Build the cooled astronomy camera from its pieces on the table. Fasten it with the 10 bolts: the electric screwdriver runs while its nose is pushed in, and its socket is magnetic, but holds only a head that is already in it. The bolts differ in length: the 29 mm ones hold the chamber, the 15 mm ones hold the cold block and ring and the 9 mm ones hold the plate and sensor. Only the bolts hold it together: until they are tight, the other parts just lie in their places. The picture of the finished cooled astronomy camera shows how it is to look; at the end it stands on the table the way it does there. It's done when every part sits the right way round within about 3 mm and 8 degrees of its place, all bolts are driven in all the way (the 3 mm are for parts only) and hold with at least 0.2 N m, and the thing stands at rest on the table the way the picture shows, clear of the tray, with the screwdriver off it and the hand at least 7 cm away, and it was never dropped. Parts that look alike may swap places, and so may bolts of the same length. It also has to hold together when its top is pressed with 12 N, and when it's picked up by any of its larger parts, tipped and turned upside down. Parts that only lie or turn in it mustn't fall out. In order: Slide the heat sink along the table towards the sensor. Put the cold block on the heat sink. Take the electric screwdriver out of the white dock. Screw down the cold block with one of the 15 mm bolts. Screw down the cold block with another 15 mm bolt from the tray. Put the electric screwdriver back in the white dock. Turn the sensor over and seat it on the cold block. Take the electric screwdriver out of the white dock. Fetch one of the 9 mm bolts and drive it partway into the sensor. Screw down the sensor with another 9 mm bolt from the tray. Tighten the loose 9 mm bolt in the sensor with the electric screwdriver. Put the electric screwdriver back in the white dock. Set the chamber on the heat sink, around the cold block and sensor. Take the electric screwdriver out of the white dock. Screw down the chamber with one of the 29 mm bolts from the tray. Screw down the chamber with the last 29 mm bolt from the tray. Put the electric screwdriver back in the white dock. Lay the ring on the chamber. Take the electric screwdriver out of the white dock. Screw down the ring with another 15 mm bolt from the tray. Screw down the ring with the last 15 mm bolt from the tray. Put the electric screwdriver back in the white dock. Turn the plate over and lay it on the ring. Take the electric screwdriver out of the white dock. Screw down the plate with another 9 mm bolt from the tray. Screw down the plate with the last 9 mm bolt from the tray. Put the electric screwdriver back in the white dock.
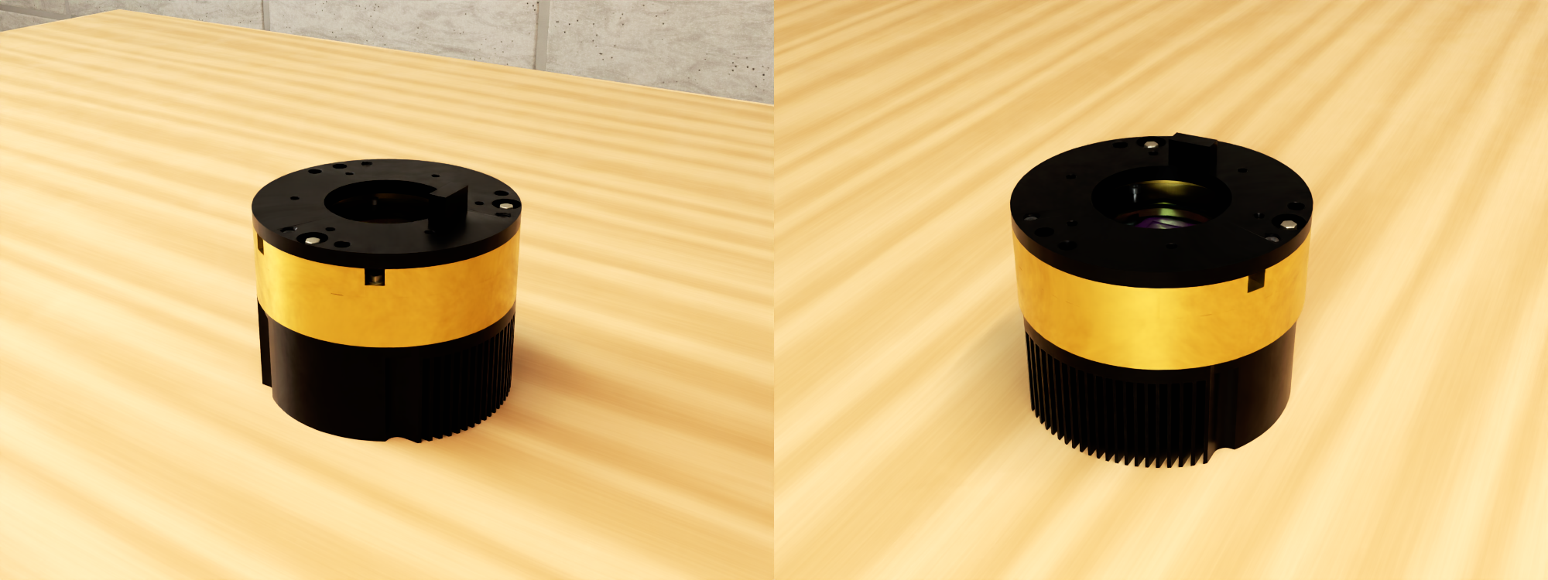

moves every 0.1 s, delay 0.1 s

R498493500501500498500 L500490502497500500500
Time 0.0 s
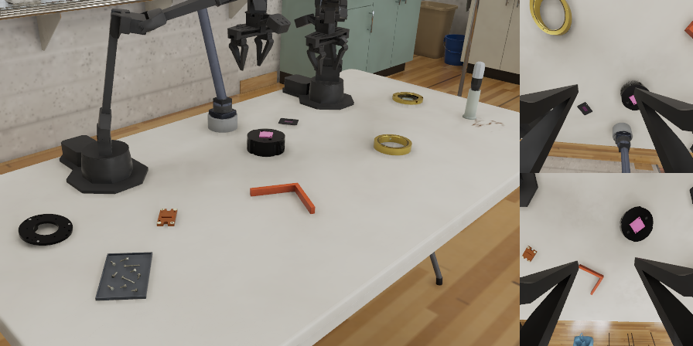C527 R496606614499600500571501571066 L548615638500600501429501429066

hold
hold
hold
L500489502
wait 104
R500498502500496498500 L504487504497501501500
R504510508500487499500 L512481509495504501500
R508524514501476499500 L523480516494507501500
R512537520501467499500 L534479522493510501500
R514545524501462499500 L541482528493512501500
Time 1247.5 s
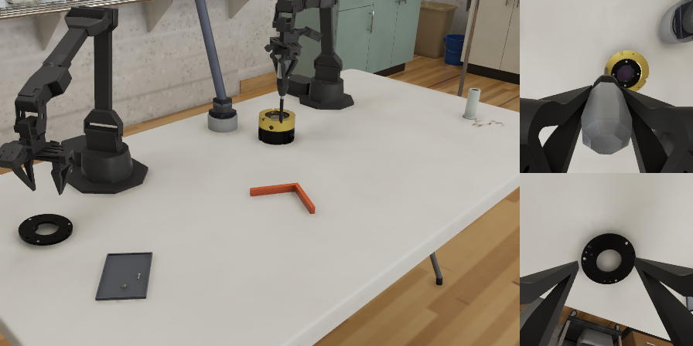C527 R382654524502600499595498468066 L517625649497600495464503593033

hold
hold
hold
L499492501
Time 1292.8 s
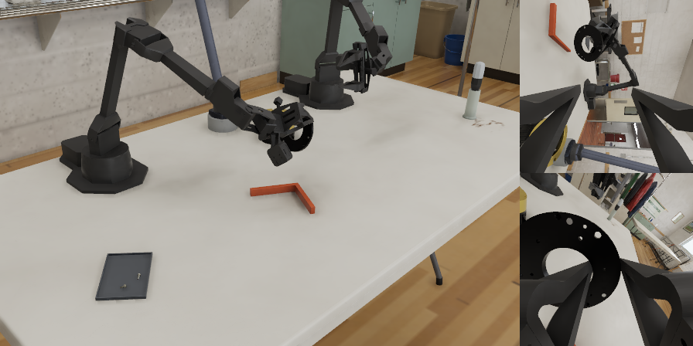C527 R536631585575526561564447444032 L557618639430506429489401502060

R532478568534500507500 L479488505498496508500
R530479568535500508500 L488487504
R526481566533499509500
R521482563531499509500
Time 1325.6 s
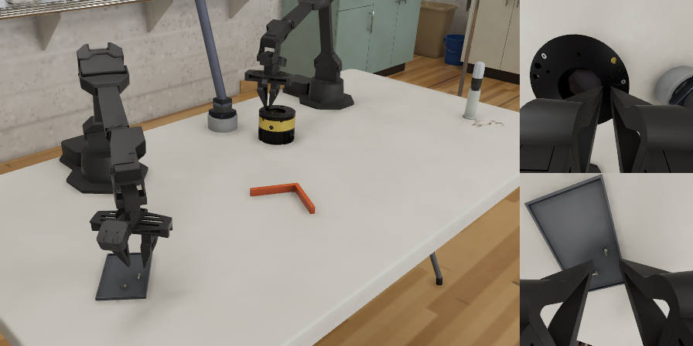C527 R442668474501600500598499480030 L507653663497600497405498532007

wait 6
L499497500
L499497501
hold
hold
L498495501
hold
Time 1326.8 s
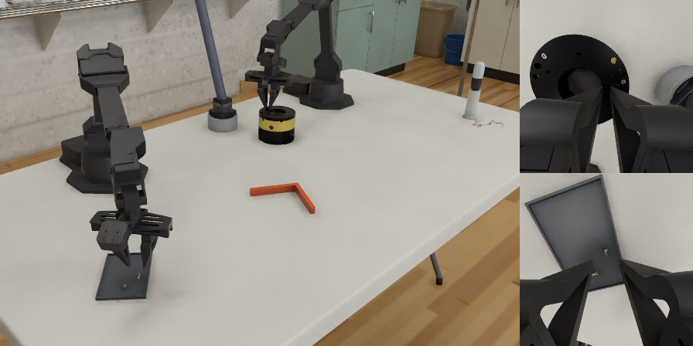C527 R442668474501600500598499480030 L507654664498600498405498532007

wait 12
L498495499
L498496499
L498497499
L498498500
L498499500
L498499500
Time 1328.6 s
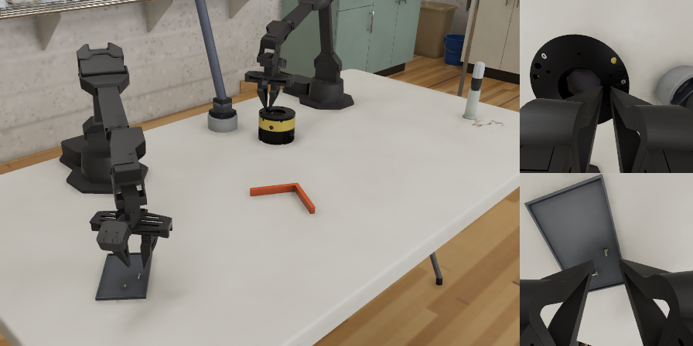C527 R442668474501600500598499480030 L507654664497600497405498532007

L498499500
hold
hold
hold
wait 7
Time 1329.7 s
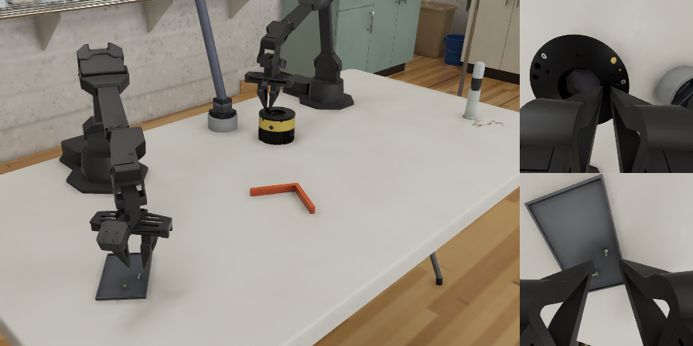C527 R442668474501600500598499480030 L507655664498600497405499532007

hold
L498498500499500500500
hold
hold
L498498500499500501514
L498498500499500501509
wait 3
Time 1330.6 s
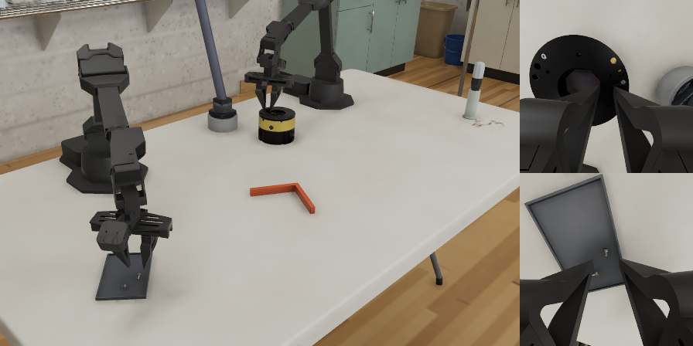C527 R442668474501600500598499480030 L507655664497600497405499532016

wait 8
L499496500
L498486499498500501500
L497472498496500502540
L496459497495500503540
L496449497494500503540
L497444497
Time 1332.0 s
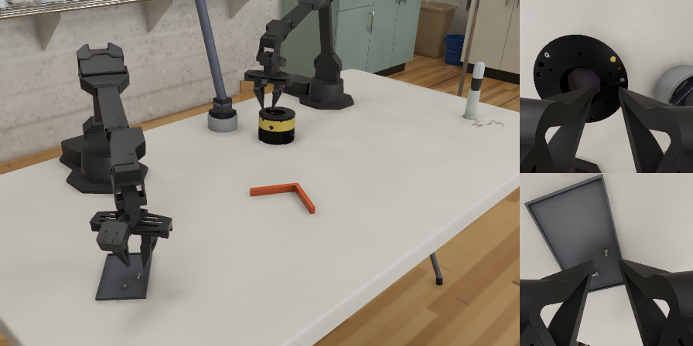C527 R442669474501600500598499480030 L507652664498600497405499532033

L497446498495501503500
L498453498
L499459499
L499466500
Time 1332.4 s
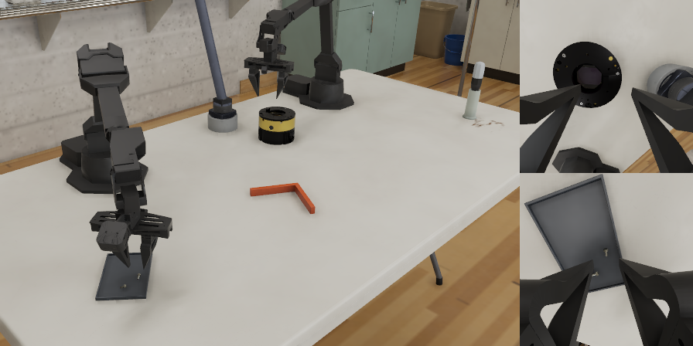C527 R442669474501600500598499480030 L506642664498600497405499532060

hold
hold
hold
hold
hold
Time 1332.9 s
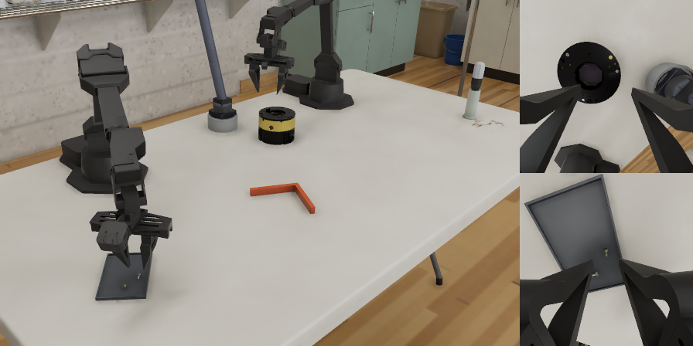C527 R442669474501600500598499480030 L507640664498600497405499532060

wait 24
L499480499
hold
hold
hold
hold
hold
hold
hold
hold
hold
hold
hold
hold
hold
hold
hold
hold
hold
hold
hold
hold
hold
hold
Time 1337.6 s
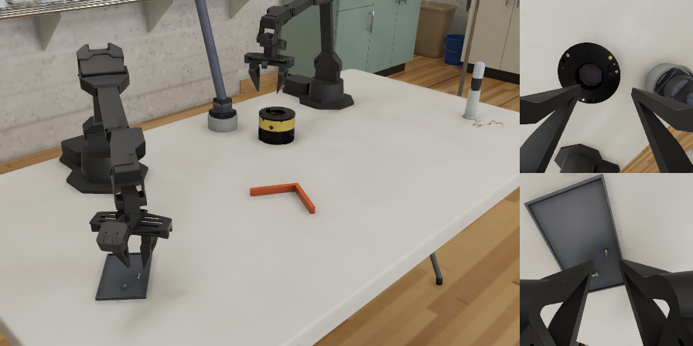C527 R442669474501600501598499480030 L506639664498600496405499532060

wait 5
L503483496496500503500
L513489488498497501500
L526493479499494501500
L541493471499490500500
L553494467499488500500
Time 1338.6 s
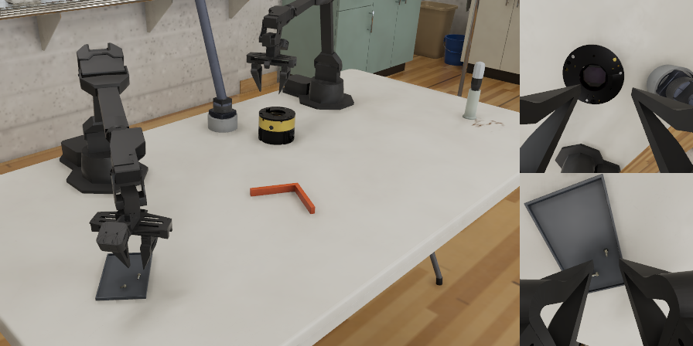C527 R442669474501600501598499480030 L509639662498600496405499531060

L561491467499487501500
L566488468499486501500
L568487471499486501500
L569487474499485500500
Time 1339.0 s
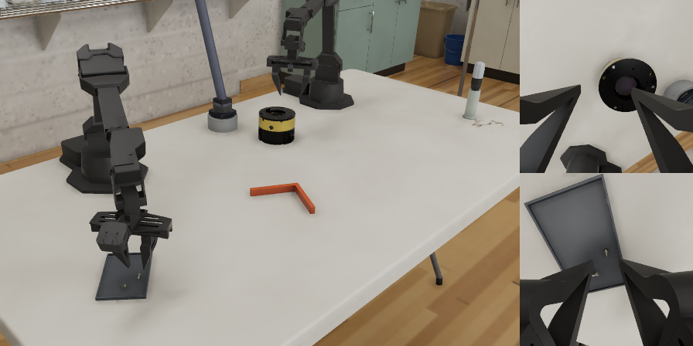C527 R442669474501600501598499480030 L527638653498600496402499518060

L570489479499486500500
L571490483499486500500
L572491488498486500500
L573490492498485500500
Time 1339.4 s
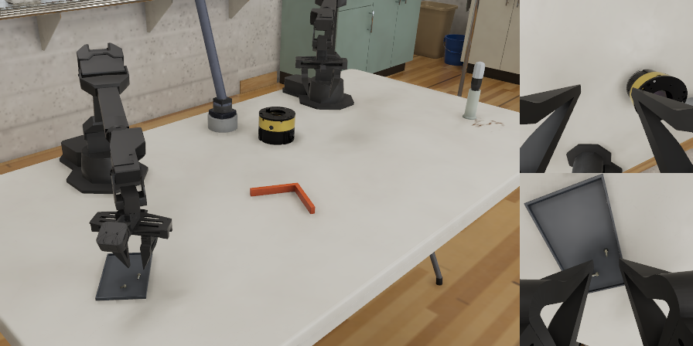C527 R442669474501600501598499480030 L548636646499600497400499503060

L574489496498485500500
L575487499498486500500
L575487501498486500500
L575487504498486500500
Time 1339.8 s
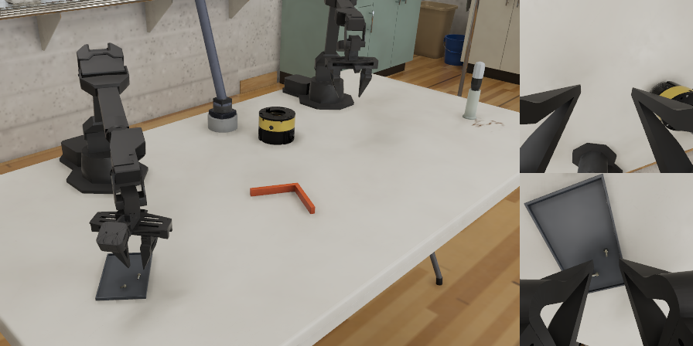C527 R442669474501600501598499480030 L570635645499600497401499488060

L575488508499486500500
L575489513499486500500
L575490518499486500500
L574491524498486500500
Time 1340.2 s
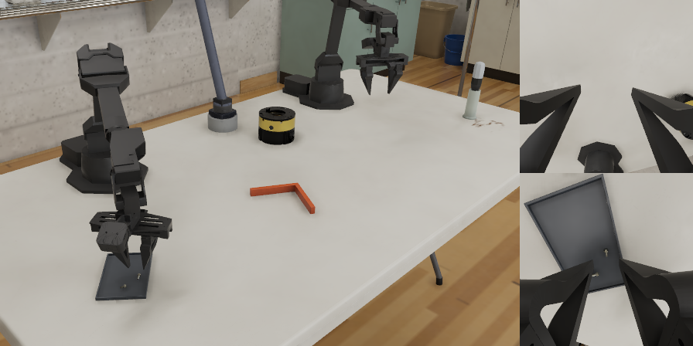C527 R442669474501600501598499480030 L593633648500600497404499473060

L574491530498485500500
L573490535498485499500
L571487538498485499500
L567485540498485499500
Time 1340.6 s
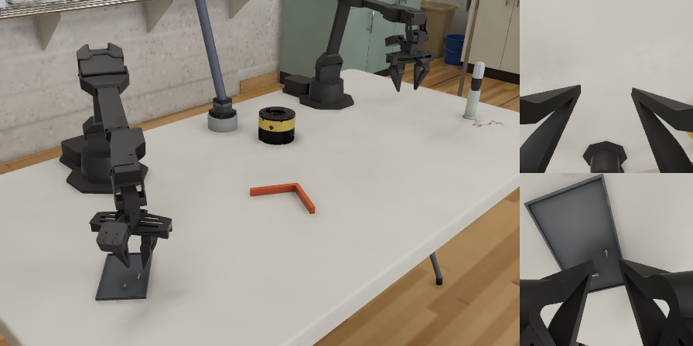C527 R442669474501600501598499480030 L616632656500600497409499459060

L564484542498485499500
L561485545498486499500
L558486546499486499500
L555487548499486499500
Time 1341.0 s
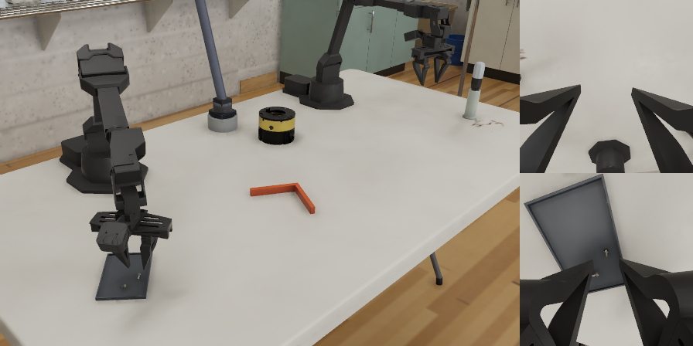C527 R442669474501600501598499480030 L636630669501600497416499445060

L553488551499486499500
L551489555499486498500
L548488558499486498500
L544488560499486498500
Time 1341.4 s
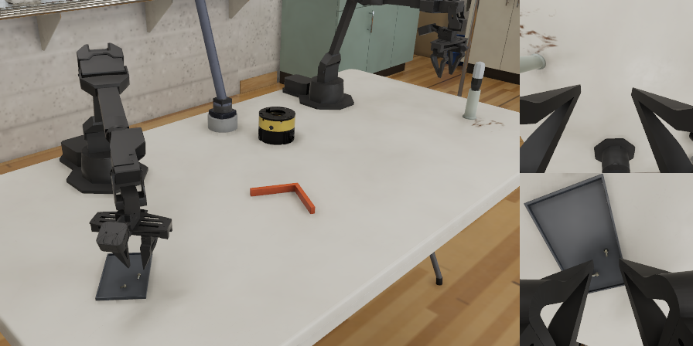C527 R442669474501600501598499480030 L652628685501600497425499434060

L541487562499486499500
L538487564499486499500
L534488565499486499500
L532490562499487499500
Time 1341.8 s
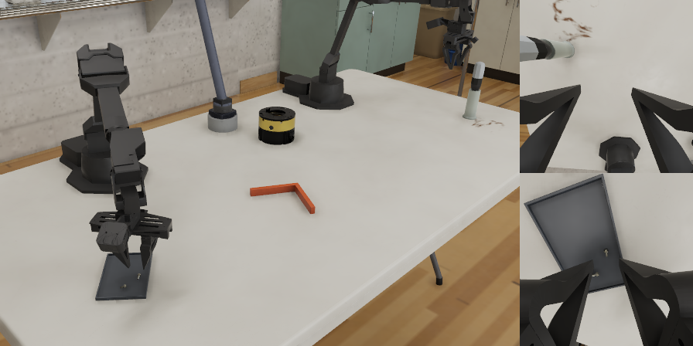C527 R442669474501600501598499480030 L665626704502600497436499423060

L532494553499488498500
L533499539500490498500
L535506521499493498500
L533510506499495498500
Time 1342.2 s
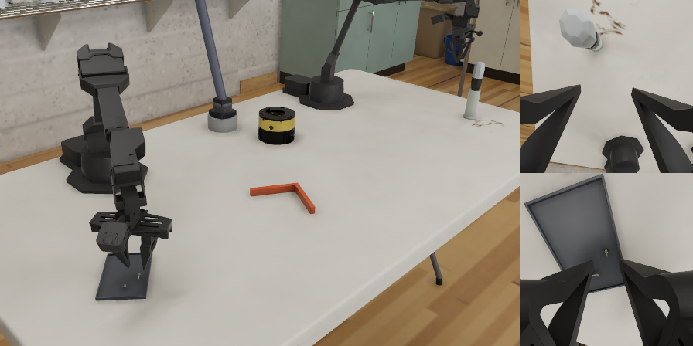C527 R442669474501600501598499480030 L674626721502600497446499416060

L527511497499498498500
L518508494
L511502495
hold
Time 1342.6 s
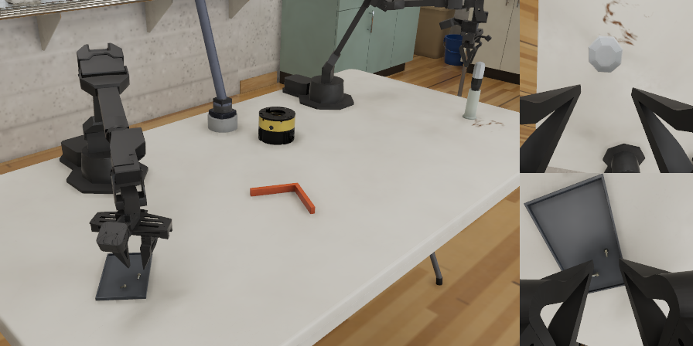C527 R442669474501600501598499480030 L682631722502600497449499414060

hold
L503494497
hold
hold
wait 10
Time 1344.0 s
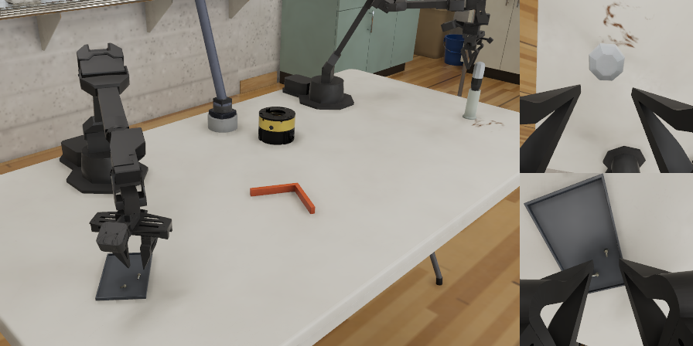C527 R442669474501600501598499480030 L684632722503600497450499414060

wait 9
L505497496500500498500
L508501495
L512505493501500498500
L516508492
L518510490
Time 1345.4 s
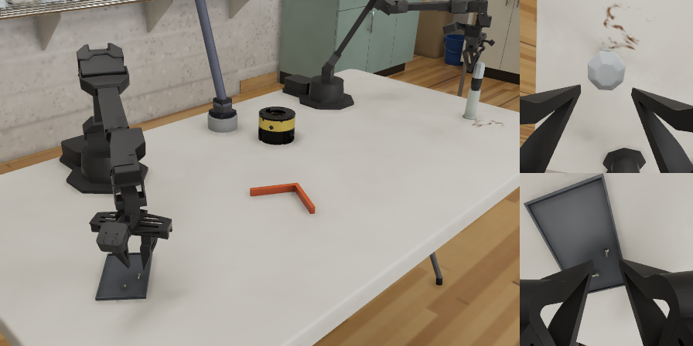C527 R442669474501600501598499480030 L685634721502600498450500414060

L519512490
L515512491500500498500
L510511494
L507506495500500498500
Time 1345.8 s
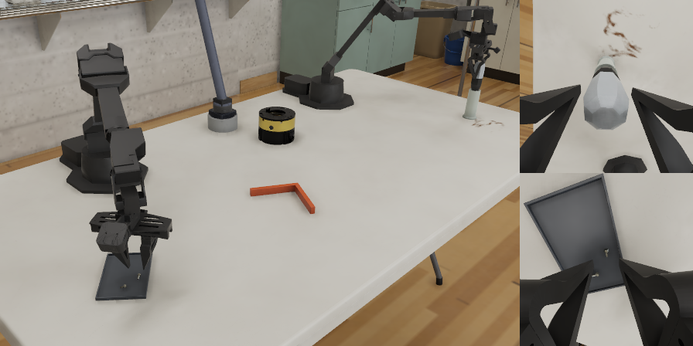C527 R442669474501600501598499480030 L690640719502600499450500414060

hold
L503499497
hold
L503495498500500498500
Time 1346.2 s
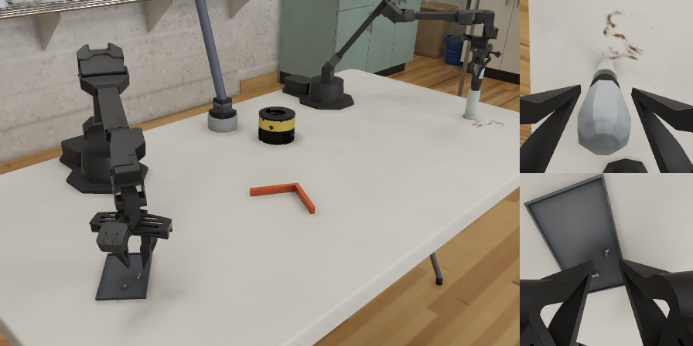C527 R442669474501600501598499480030 L691642718502600499450500414060

hold
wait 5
L502492499
L504490500
L505488502
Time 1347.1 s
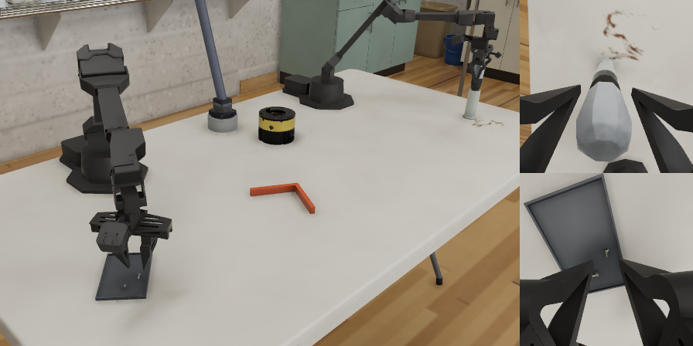C527 R442669474501600501598499480030 L691643718502600499450500414060

hold
hold
hold
hold
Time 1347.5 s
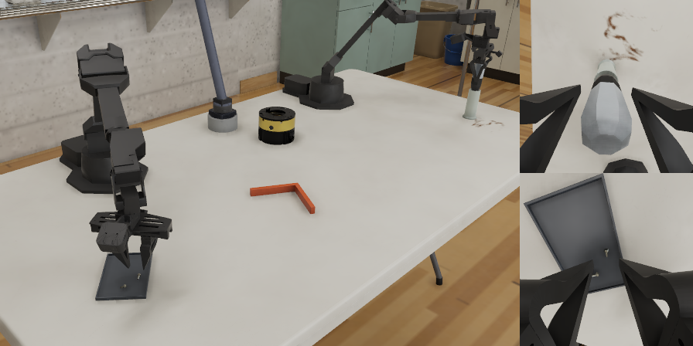C527 R442669474501600501598499480030 L691642718502600499450500414060

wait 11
L502492501500500498460
L502492501500500498460
L502492501500500498460
L502492501500500498460
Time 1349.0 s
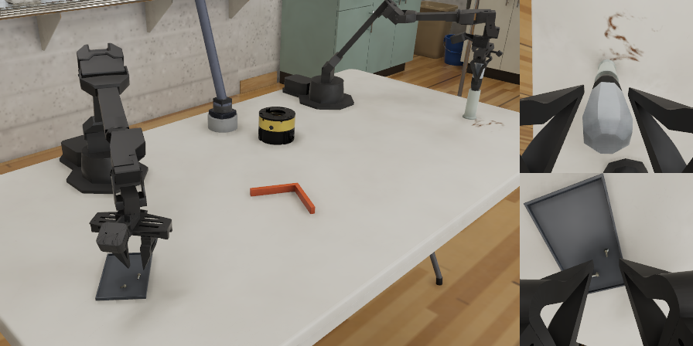C527 R442669475501600501598499480030 L691641718502600500450501414047

L502492501499500498462
hold
hold
hold
L502493501500500498500
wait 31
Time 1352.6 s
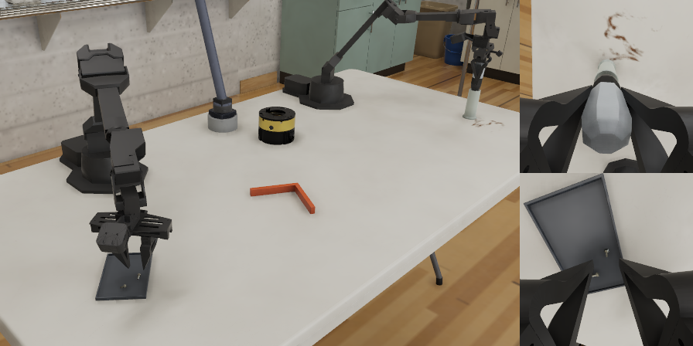C527 R442669475501600501598499480030 L691641718502600499449500414033

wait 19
R501493497498500499480
R500499497
R500506498499499499500
R501511499499498499500
R501513500499498499500
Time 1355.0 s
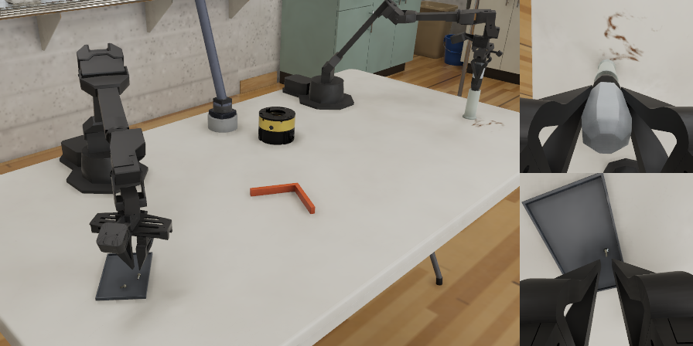C527 R442670474501600500598499480010 L691641718502600499449500414033

R502509500
hold
hold
hold
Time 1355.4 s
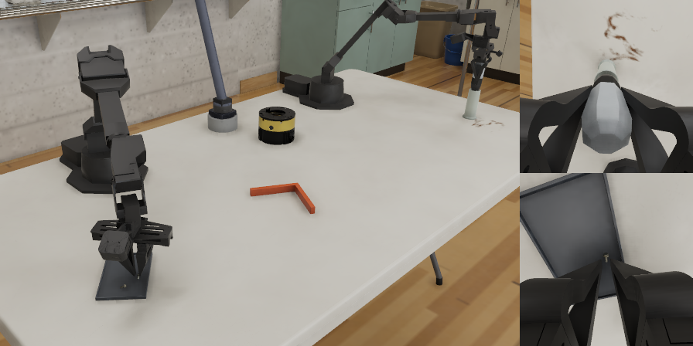C527 R442674475502600500598498482010 L691641718502600499449500414033

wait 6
R502499499
R501501500
R501503500
R501504500
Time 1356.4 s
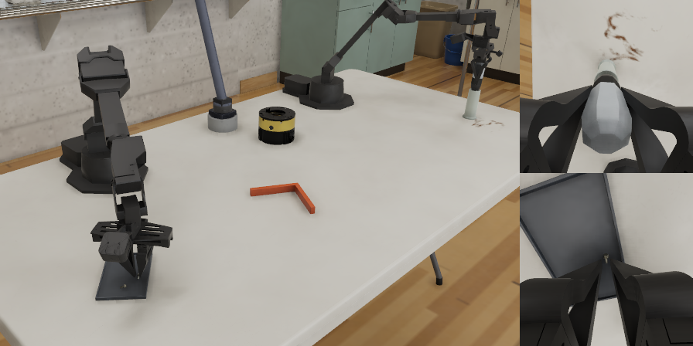C527 R442674475502600500598498482010 L691641718502600500449500414033

R501503499
hold
hold
hold
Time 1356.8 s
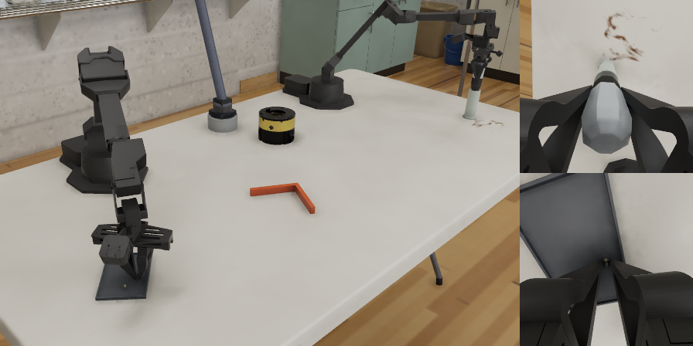C527 R442676475502600500598498482010 L691641718502600500449500414033

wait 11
R501497499
R501492498498500499500
R500486496497500499500
R500484496
R500484496496500498490
hold
hold
hold
hold
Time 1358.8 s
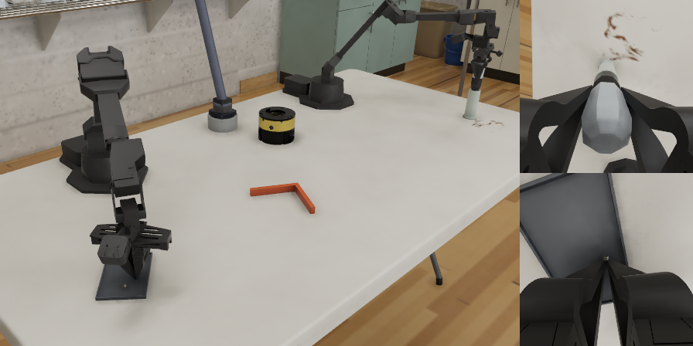C527 R441676475502600500598498482002 L691641718502600500449500414033

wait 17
R503483496 L502492501
R504473495 L502485501499500498500
R505462494495501497500 L502476500498500497500
R509455495 L501465499
